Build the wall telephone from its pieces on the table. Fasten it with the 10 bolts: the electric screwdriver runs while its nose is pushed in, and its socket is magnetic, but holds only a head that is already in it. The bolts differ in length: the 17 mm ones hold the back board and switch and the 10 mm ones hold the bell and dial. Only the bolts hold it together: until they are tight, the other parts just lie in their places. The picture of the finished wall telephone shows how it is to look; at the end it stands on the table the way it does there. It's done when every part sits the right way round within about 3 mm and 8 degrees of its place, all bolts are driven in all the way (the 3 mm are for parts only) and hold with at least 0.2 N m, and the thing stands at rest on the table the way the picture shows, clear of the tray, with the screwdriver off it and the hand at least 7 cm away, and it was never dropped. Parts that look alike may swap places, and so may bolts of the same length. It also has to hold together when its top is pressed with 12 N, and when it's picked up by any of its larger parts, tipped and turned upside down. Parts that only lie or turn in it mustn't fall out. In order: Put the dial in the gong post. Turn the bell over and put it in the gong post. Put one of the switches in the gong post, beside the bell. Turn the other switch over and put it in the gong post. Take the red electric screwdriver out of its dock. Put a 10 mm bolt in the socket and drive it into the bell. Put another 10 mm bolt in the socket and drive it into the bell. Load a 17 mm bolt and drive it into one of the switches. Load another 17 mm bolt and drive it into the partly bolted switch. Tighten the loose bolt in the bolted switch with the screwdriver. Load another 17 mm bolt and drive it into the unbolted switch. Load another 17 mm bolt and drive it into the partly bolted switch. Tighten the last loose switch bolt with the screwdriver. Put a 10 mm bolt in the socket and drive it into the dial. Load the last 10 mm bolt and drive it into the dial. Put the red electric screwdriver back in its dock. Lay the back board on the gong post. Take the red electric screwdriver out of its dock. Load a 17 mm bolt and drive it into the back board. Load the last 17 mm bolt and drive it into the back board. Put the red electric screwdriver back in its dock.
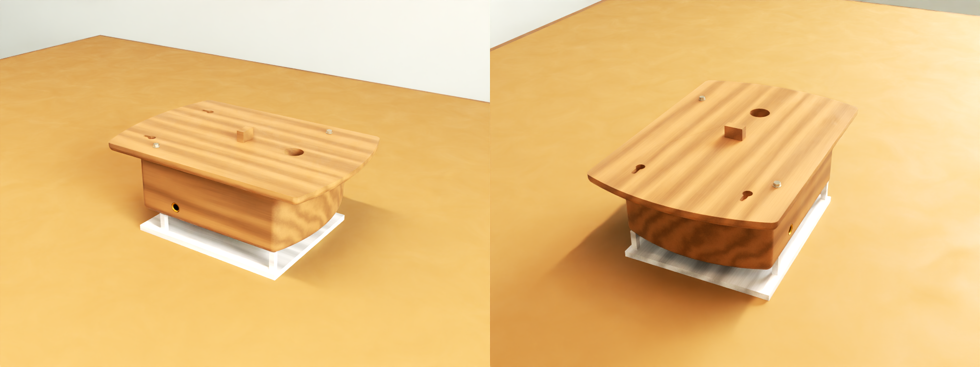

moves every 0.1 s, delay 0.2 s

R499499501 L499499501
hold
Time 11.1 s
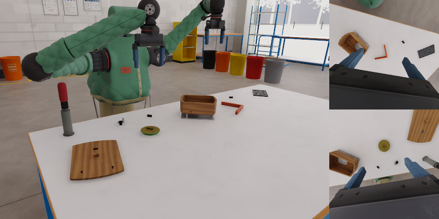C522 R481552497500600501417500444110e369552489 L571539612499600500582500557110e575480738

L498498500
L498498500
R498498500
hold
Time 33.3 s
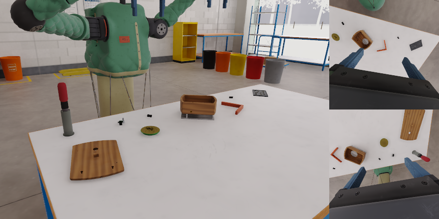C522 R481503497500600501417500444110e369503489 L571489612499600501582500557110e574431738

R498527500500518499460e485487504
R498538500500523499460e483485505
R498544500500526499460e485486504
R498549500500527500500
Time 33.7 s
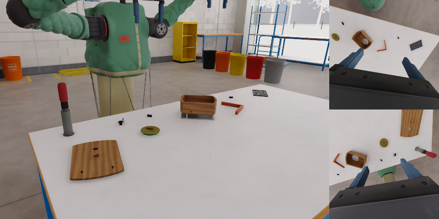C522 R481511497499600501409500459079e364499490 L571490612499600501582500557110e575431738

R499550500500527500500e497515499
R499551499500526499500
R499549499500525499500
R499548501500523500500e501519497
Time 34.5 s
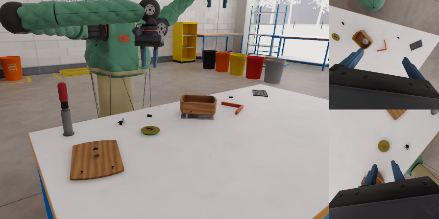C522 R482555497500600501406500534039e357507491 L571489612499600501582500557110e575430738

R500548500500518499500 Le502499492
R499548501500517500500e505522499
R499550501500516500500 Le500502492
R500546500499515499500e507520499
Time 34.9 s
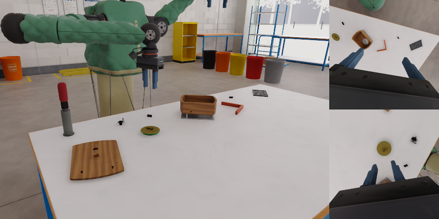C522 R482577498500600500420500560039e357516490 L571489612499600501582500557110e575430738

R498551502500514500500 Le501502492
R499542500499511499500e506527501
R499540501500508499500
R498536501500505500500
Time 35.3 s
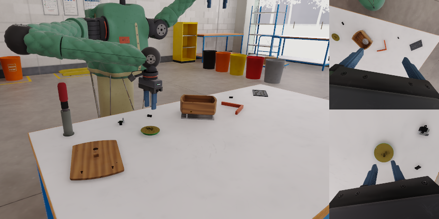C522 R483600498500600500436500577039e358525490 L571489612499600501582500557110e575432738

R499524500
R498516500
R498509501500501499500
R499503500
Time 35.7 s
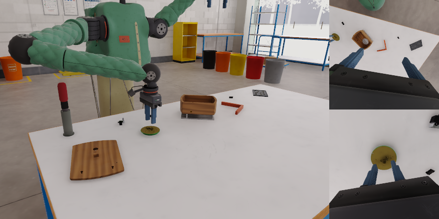C522 R483615498500600500443500582039e359535491 L571489612499600501582500557110e575431738

R499500500500500500500
hold
hold
hold
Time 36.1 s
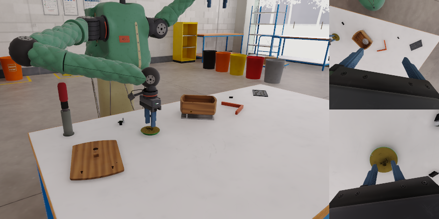C522 R482618498501600500443500582039e359536491 L571489612499600501582500557110e575431738

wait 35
R500500500
R500502500500499500500
R499505500500498500500
R499509501500497500500
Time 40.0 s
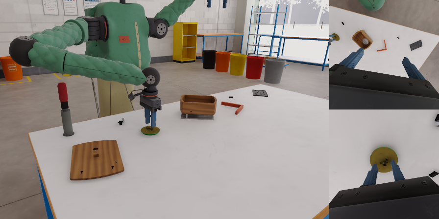C522 R483619498500600500443500582039e359536491 L571489612499600501582500557110e575431738

R499510501
R499508501500498500500
R499505501
hold
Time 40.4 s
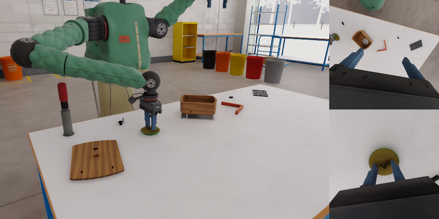C522 R482623498500600500440500580039e360538491 L571489612499600501582500557110e575431738

R500500500500500500479
hold
hold
R499500501
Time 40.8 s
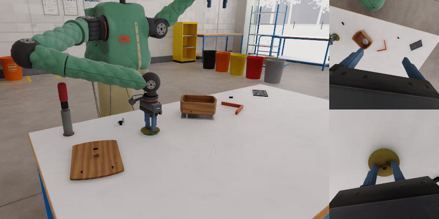C522 R482624498500600500439500580038e360539491 L571489612499600501582500557110e575431738

hold
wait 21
R499498501
R499493501
R501485502500498499500
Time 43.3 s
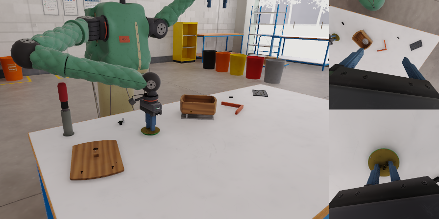C522 R483624498500600500439500580026e361539491 L571489612499600501582500557110e575431738

R504475505500495499500
R509469509500489500500
R517466515501482501500
R524467521502476501500e530486494
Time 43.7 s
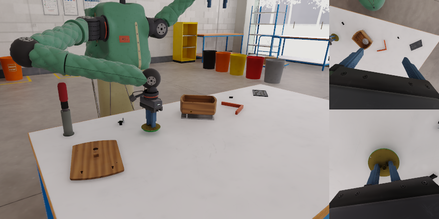C522 R483618499501600500437500577026e360537491 L571489612499600501582500557110e575431738

R529470525502470501500
R531473527502468500500
R532474528502467500500
R532477529502466501500
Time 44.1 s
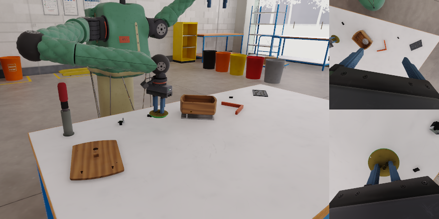C522 R493604507499600502413498550026e371530489 L571490612499600501582500557110e575432738

R531480528502467501500
R532482528503467500500e544492501
R532484527503467500500 Le503495492
R531488527502467500500
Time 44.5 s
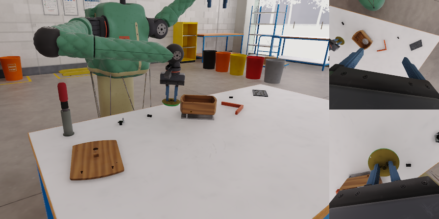C522 R507595519496600504400496501026e388526488 L571489612499600501582500557110e575432738

R532491528502466500500
R531496527502467500500
R531496527502467500500 L498498500
R531499527502467500500
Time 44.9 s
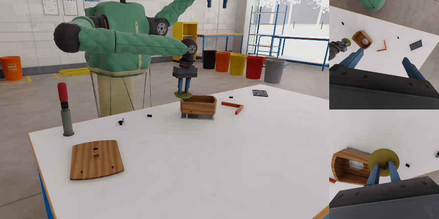C522 R522590531493600505413496451026e407523490 L571490612499600501582500557110e575431738

R532502528502466500500
R531505526502468500500
R529508525501470500500
R523511521501475500500
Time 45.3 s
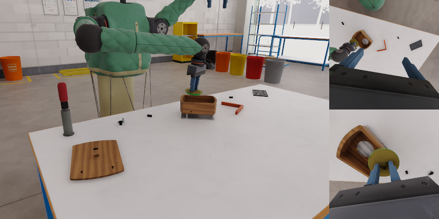C522 R536590543490599504448498415026e425524495 L571490612499600501582500557110e575430738

R517516516501481500500
R510521509501489500500
R503524504
R500525501500499499500
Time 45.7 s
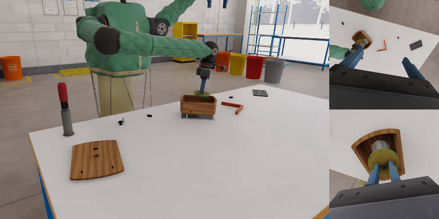C522 R547596552487599502484500401026e439527501 L571490612499600501582500557110e574430738

R500524499
R500522500
R499516500
R499512500
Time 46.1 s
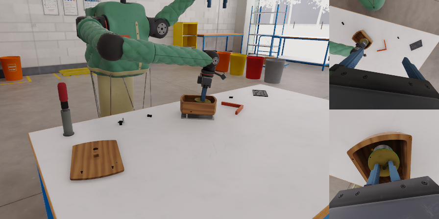C522 R549607552488599502488500401026e441533502 L571490612499600501582500557110e574430738

R499506500
R499502500
hold
hold
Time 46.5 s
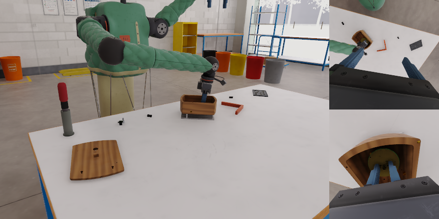C522 R549614552488599502488500401026e442536503 L571490612499600501582500557110e574430738

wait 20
R499499501
hold
R499500501
R499501501
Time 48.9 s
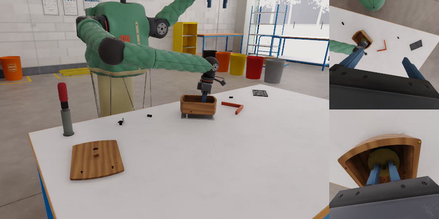C522 R549614552488599502488500401026e442537503 L571490612499600501582500557110e574430738

R500501501
R501501500
hold
R500499500
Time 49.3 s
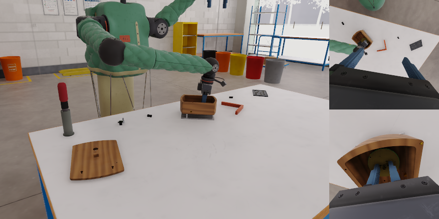C522 R550615553488599502488500401026e442537503 L571490612499600501582500557110e574430738

R500499501
R500500501499500498500
R500500501499500496500
R500500501500500495500
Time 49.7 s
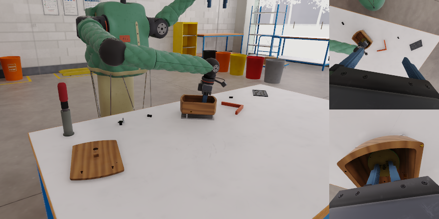C522 R550616552488599501488500401026e443537504 L571490612499600501582500557110e574430738

R499500500500500494500
R499500501499500493500
R499500501499500495500
R499501501500500497500
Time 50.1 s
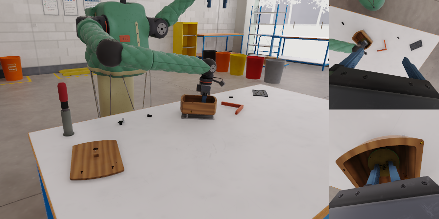C522 R550616552496600501488500401026e440538502 L571490612499600501582500557110e575430738

R499501501
R499502501
hold
R499500501
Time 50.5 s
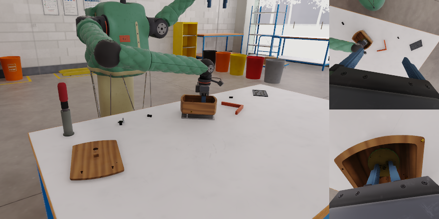C522 R550617553499600500488500401026e438539502 L571490612499600501582500557110e575430738

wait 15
R499499501500500500514
R499499501500500500506
hold
hold
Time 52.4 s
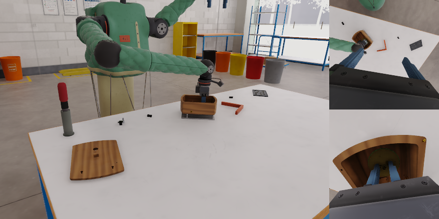C522 R550618553499600500488500401026e438539502 L571490612499600501582500557110e575430738

R498499500
hold
hold
hold
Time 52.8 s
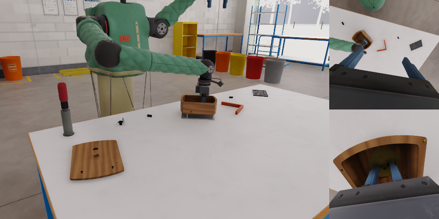C522 R550618553499600500488500401032e438539502 L571490612499600501582500557110e575430738

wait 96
L499499502
L501499503
L503499504499499500500
L505499506499498500500
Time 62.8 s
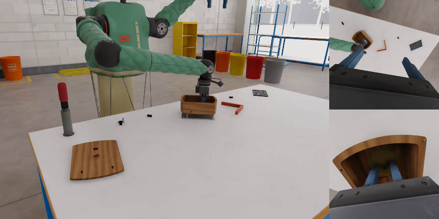C522 R550618553499600500488500401032e438539502 L571490612499600501582500557110e575431738

L506499508e502503502
L508499509499498499500
L509500509499498499500
L510501511499498500500e503507506
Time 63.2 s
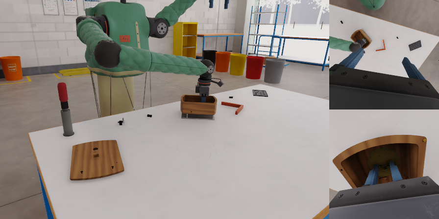C522 R550618553499600500488500401032e438539502 L574490615499600499581501558110e575433741

L512502513499497500500
L513503514498497500500e503510510
L514504514498497500500
L514504515499497500500
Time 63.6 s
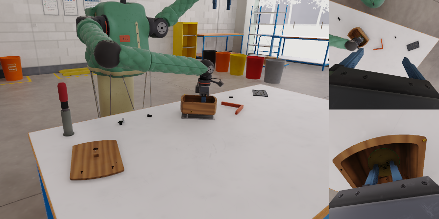C522 R550618553499600500488500401032e438539502 L580491620499600497579502562110e575436747

L514505516499497500500e504513511
L515507517498496500500
L515508517498496500500e504517513
L516510518498497500500
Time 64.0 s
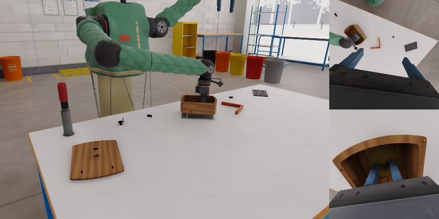C522 R550618553499600500488500401032e438539502 L587494627499600495576504565110e576443755

L515511517498497501500e505519512
L515513517499497501500
L514514516499497501500
L513516515498498501500
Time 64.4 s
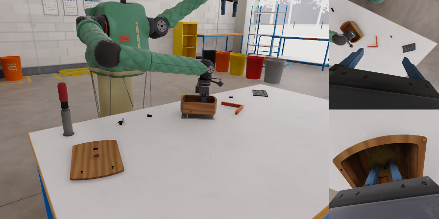C522 R550618553499600500488500401032e438540502 L594500635498600491572508569110e577452763

L513518514498498501500
L511520513499498501500
L510521511499498501500e510527505
L509522508498499502500e512532504
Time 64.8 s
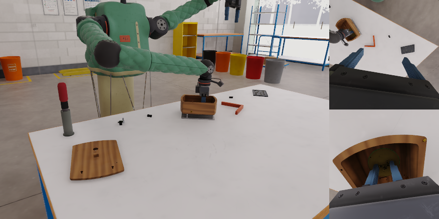C522 R550618553499600500488500401032e437540502 L601508641496599488570511571110e579464770

L508523506e513533502
L506524505499500501500e514534500
L504524502499500502500e515536498
L503524499499501502500e515537495
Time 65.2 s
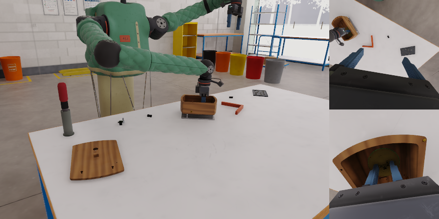C522 R550618553499600500488500401032e437540502 L606519644494599486568515571110e581476774

L502524497499501502500e516538493
L502522495499501502500e517537491
L500522493499501502500e517535488
L498522491500502502500e517535486
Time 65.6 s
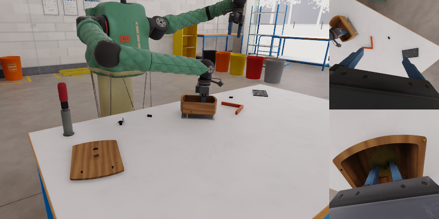C522 R550618553499600500488500401032e437540501 L608530643490598484568519570110e585490775

L497521489500502502500e517535483
L497520487500502501500
L496519485500503501500e516530480
Re505501502 L494518484500503501500
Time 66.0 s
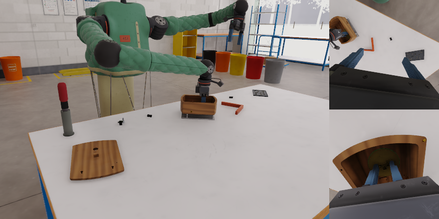C522 R550618553499600500488500401032e437539502 L608541639486598483570522569110e591502771

L493516483500503501500
L492515482500504500500
L492516481501504500500e516525473
L491513480501504500500e516520472
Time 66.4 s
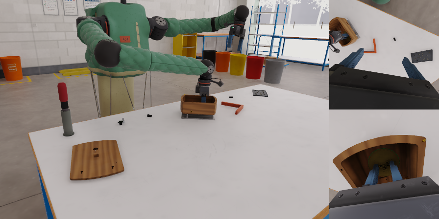C522 R550618553499600500488500401032e438539501 L606549631484597484572523565110e596511765

Re504505502 L490512479501504499500e515516472
L490511480501505498500
L489507476501506498500e516512467
L487505472502506497500
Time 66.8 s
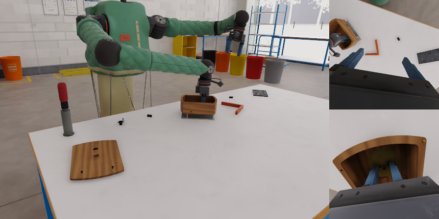C522 R550618553499600500488500401032e438538502 L603557624483598487576522562110e601519756

L486510472502506497500e517506462
L489508478502505498500
L491504482501505498500e510501473
L491504483501504497500
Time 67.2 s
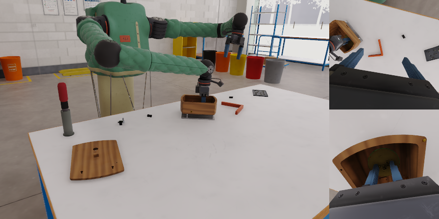C522 R550618553499600500488500401032e437539502 L600560614485598491581518556110e607522745

L491503485502504497500e508499476
Re504504502 L491503486502504497500
L492501487501503497500e507496478
L492502488501503497500
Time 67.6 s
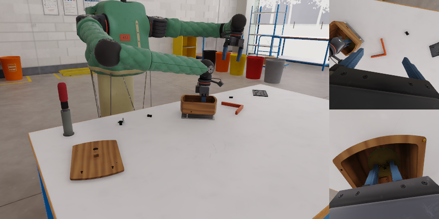C522 R550618553499600500488500401032e438538502 L596562606488599494585513551110e610522735

L494497488501503496500e506490479
L493501489502503497500
L494499490502503497500e505496481
L495499492501503497500
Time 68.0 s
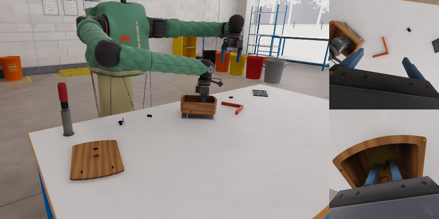C522 R550618553499600500488500401032e438539502 L594563601493600497588508547110e613520727

L495499493501502498500e503495485
Re504506502 L495500494501502498500
L496498494e503496487
L496499495501501498500
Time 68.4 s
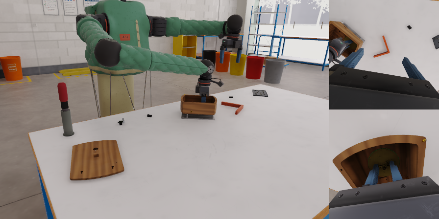C522 R550618553499600500488500401032e438538502 L592563597496600499590504544110e614518722

L498495496500501498500
L497500498500501499500e501498492
Re504504501 L498498499500501499500
Le501499493
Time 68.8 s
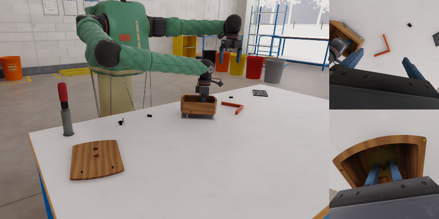C522 R550618553499600500488500401032e438539502 L592564595499600500591501542110e615516718

Re503506501 L498499500
Le501497494
hold
hold
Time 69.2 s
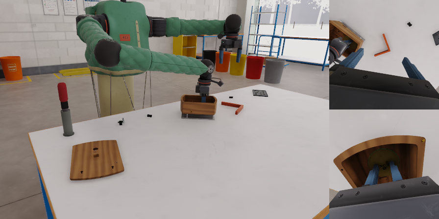C522 R550618553499600500488500401032e438538502 L591564594499600500591501541110e615516717

hold
hold
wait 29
R499496501
R499491501
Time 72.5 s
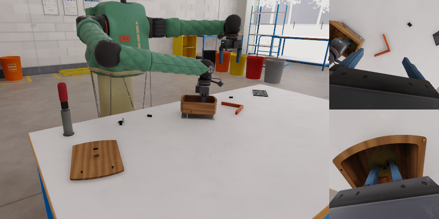C522 R550618553499600500488500401032e438539502 L591564594499600500591501541110e615516717

R499481500
R498471500
R496463499499502499500
R493462498499505499516
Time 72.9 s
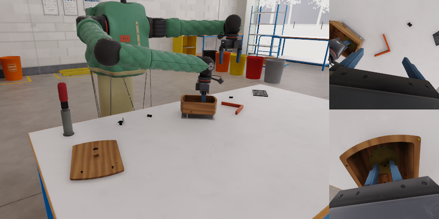C522 R550613553499600500488500401032e437537501 L591564594499600500591501541110e615516718

R485465495498510500500
R477472492497518500500
R468480489495525500500
R461485487494530500500
